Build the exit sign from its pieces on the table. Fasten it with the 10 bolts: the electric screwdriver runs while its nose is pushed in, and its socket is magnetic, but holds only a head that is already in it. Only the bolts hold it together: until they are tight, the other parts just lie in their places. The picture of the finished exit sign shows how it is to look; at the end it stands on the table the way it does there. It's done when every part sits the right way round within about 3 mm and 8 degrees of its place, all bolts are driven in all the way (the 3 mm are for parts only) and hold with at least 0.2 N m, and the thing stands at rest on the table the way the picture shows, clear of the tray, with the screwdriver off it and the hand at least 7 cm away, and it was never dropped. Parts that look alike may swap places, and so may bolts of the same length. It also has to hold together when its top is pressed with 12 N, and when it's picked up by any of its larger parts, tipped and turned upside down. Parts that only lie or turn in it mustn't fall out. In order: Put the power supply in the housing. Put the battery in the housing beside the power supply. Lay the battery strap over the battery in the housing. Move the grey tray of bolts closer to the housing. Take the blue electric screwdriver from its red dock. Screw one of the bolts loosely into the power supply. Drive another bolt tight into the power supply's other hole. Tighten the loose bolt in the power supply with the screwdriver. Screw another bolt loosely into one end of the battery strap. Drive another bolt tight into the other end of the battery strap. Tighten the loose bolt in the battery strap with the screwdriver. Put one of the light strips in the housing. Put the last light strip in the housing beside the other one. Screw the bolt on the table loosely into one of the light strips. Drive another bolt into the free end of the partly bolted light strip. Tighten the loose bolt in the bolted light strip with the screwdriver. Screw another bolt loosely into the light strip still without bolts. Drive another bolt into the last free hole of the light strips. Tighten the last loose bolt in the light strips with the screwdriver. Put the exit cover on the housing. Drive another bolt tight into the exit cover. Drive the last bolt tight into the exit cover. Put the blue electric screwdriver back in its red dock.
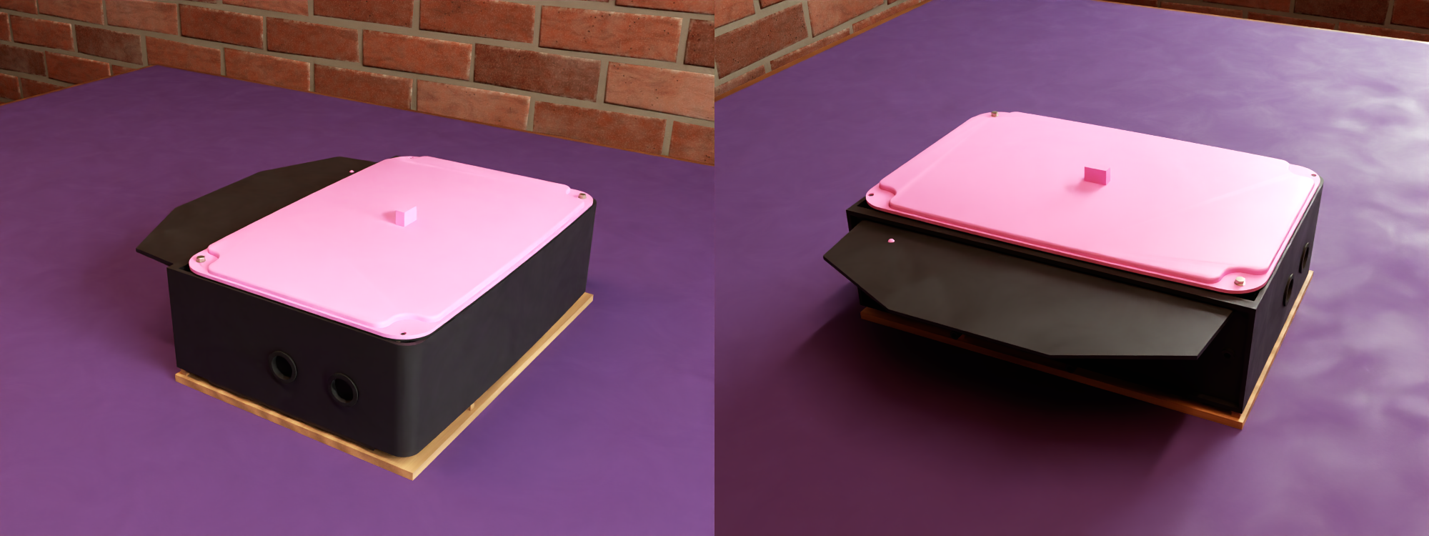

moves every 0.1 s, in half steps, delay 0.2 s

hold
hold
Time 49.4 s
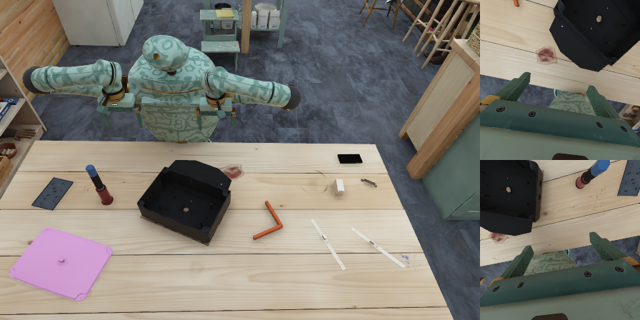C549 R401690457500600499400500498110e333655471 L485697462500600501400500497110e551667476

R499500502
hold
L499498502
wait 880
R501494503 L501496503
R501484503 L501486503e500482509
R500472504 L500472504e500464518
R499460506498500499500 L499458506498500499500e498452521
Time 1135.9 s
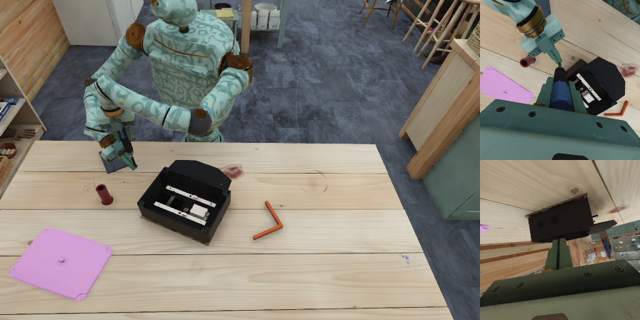C549 R403738445571553453556500583002e342710540 L402697444501600503599499512027e471663435

L502498501500480500500
hold
hold
hold
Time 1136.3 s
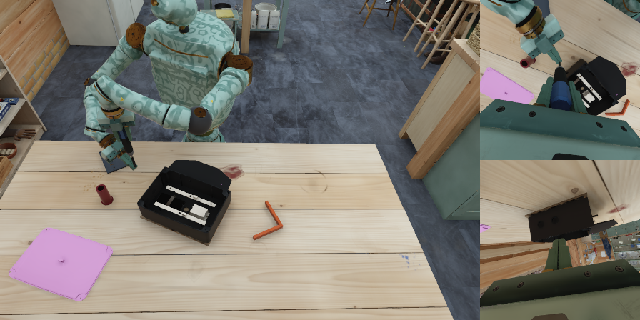C549 R403738445571553453555500583000e342709540 L402697444501600503598499520027e471662435

hold
hold
hold
hold
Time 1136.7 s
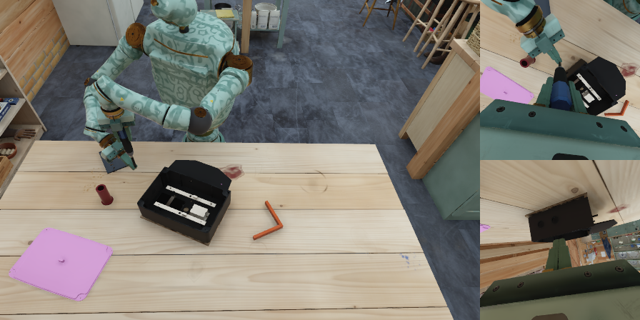C549 R403738445571553453556500583000e342709540 L402697444501600503598499520027e471662435

hold
hold
hold
R502498501
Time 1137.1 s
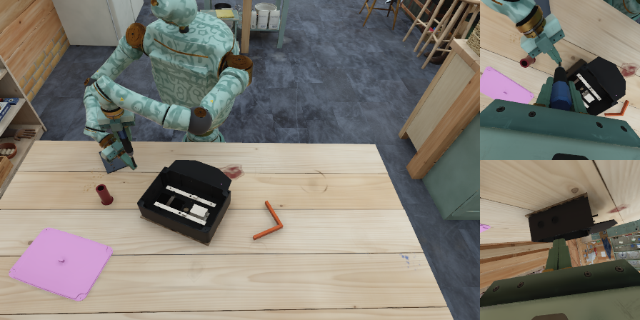C549 R402738445571553453556500583000e342709540 L402697444501600502598499520027e471662435

hold
hold
hold
hold
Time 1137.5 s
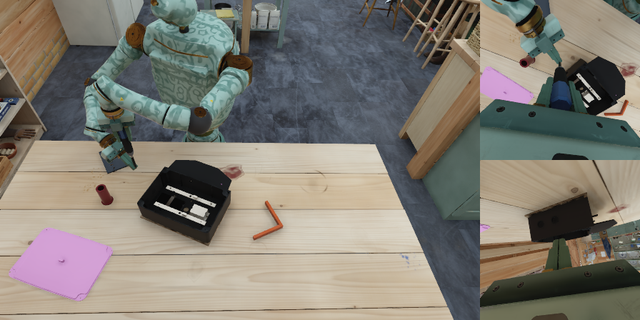C549 R403738445571553453556500583000e342709540 L402697444501600502598499520027e471662435

hold
hold
hold
hold
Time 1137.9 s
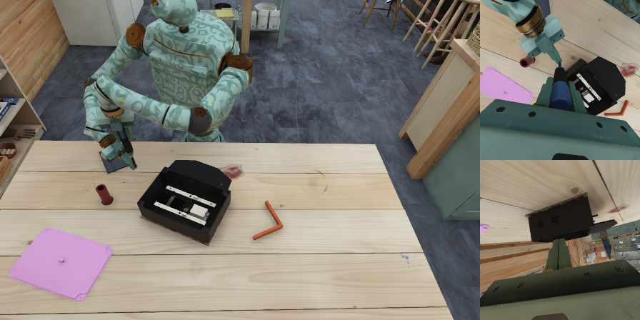C549 R403738445571553453556500583000e342709540 L402697444501600502598499520027e471662435

hold
hold
hold
hold
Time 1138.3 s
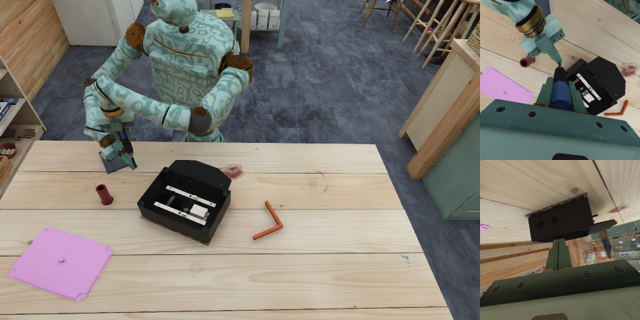C549 R403738445571553453556500583000e342709540 L402697444501600502598499520027e471662435

hold
hold
hold
hold
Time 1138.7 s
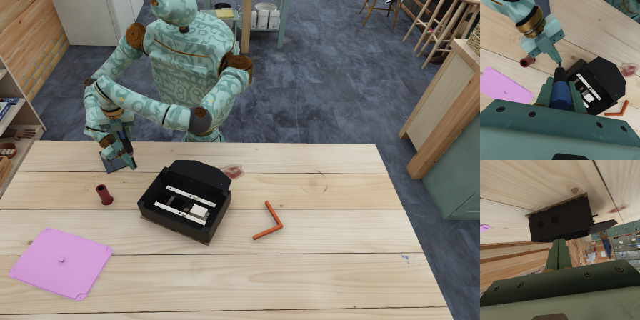C549 R403738445571553453555500583000e342709540 L402697444501600502598499520027e471662435

hold
hold
hold
hold
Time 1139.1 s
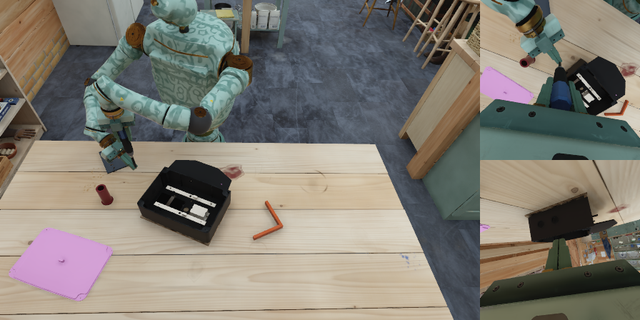C549 R403738445571553453555500583000e342709540 L402697444501600502598499520027e471662435

hold
hold
hold
hold
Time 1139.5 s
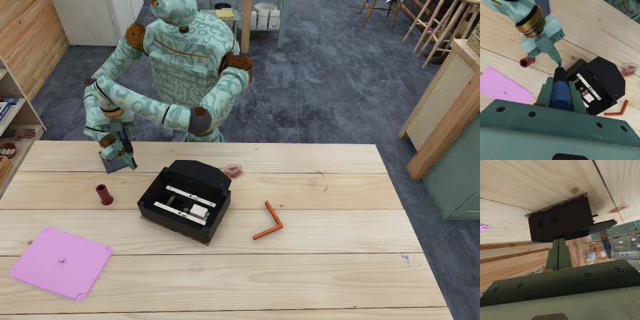C549 R403738445571553453555500583000e342709540 L402697444501600502598499520027e471662435

hold
hold
hold
hold
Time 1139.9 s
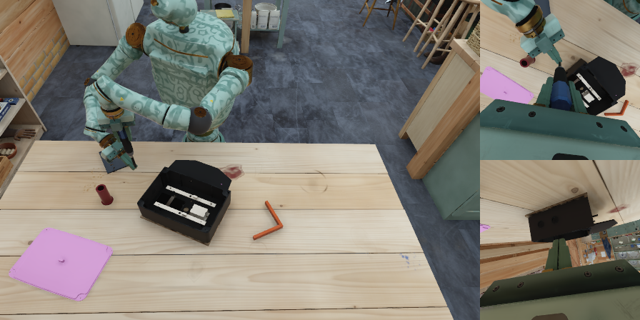C549 R403738445571553453555500583000e342709540 L402697444501600502598499520027e471662435

hold
hold
hold
hold
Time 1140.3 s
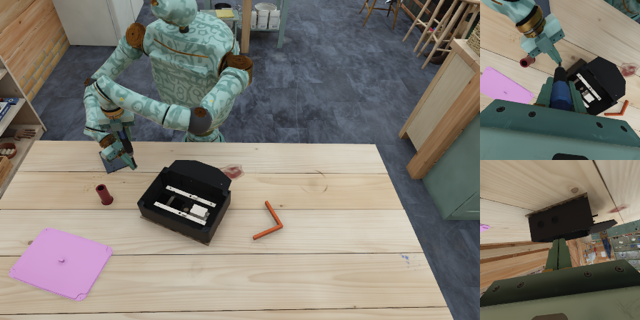C549 R403738445571553453555500583000e342709540 L402697444501600502598499520027e471662435

hold
hold
hold
hold
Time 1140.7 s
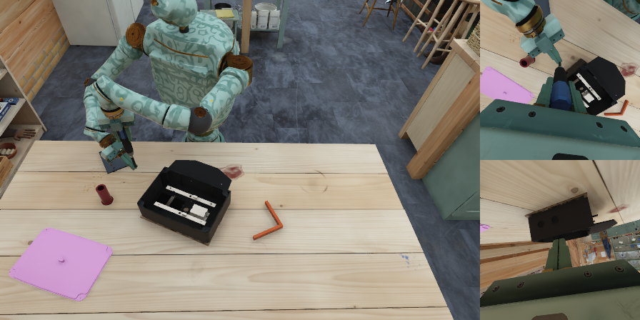C549 R403738445571553453556500583000e342709540 L402697444501600502598499520027e471662435

hold
hold
hold
hold
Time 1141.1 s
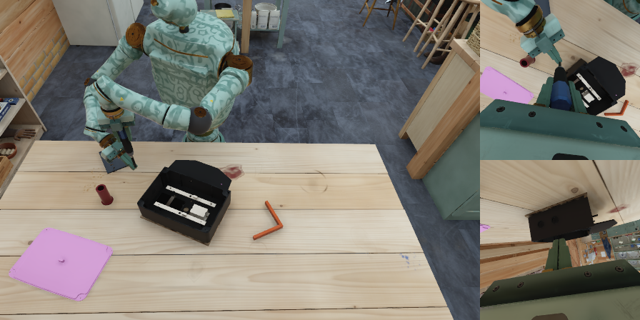C549 R403738445571553453556500583000e342709540 L402697444501600502598499520027e471662435

hold
hold
hold
hold
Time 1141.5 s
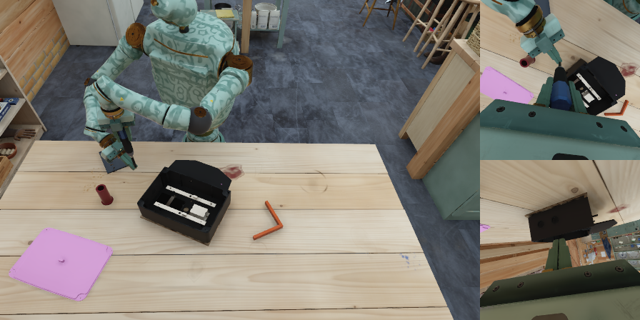C549 R403738445571553453556500583000e342709540 L402697444501600502598499520027e471662435

hold
hold
hold
hold
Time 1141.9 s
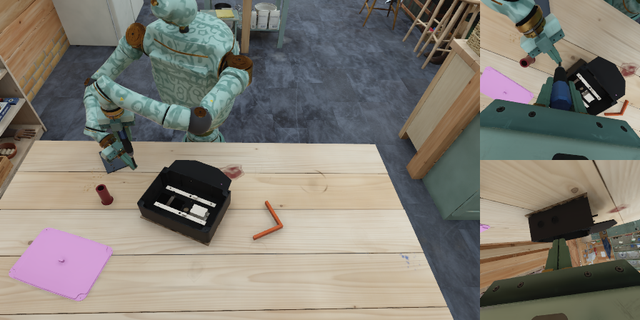C549 R403738445571553453555500583000e342709540 L402697444501600502598499520027e471662435

hold
hold
hold
hold
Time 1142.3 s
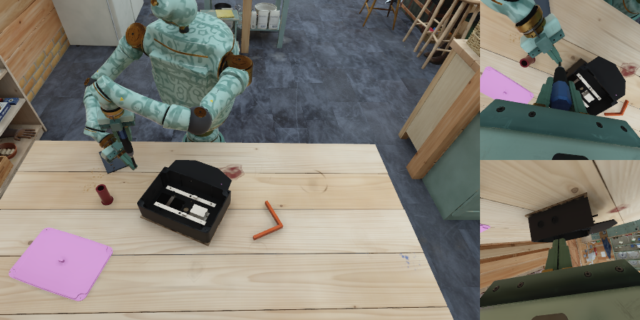C549 R403738445571553453556500583000e342709540 L402697444501600502598499520027e471662435

hold
hold
hold
hold
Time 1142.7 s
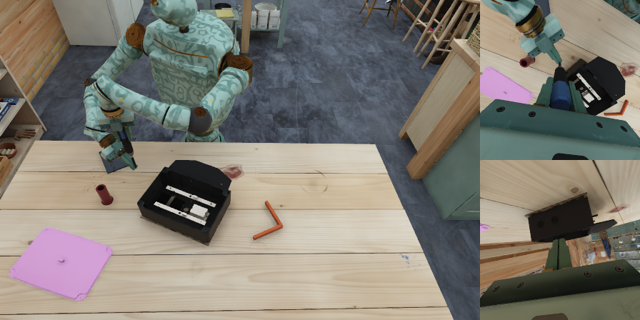C549 R403738445571553453556500583001e342709540 L402697444501600502598499520027e471662435

hold
R502500501500500500506
hold
hold
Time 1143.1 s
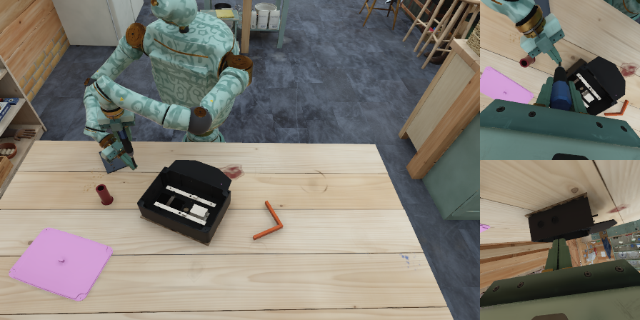C549 R403738445571553453556500583004e342709540 L402697444501600502598499520027e471662435

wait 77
R502498501500500500505
hold
hold
hold
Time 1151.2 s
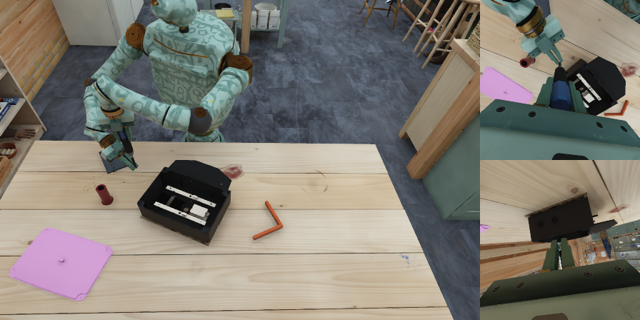C549 R403738445571553453556500583007e342710540 L402697444501600503598499520027e471662435

hold
L501488503
R499498502 L502480501500496500500
R489492508 L510482489500476500500
R480486514496498503500 L520488477500454500500
